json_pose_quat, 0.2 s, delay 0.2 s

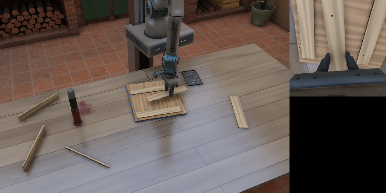R 411 -141 59, 0 0 -100, -99 12 0, 42. Base. Camera 1375 -875 1097, -64 38 -66, 52 86 0
{"arm": {"position": [0.411, -0.141, 0.059], "rotation": [0.000, 0.663, -0.749, 0.002], "gripper": 0.042}, "base": [0.000, 0.000, 0.000]}

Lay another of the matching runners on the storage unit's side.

{"arm": {"position": [0.390, -0.206, 0.042], "rotation": [-0.001, 0.588, -0.809, 0.001], "gripper": 0.033}}
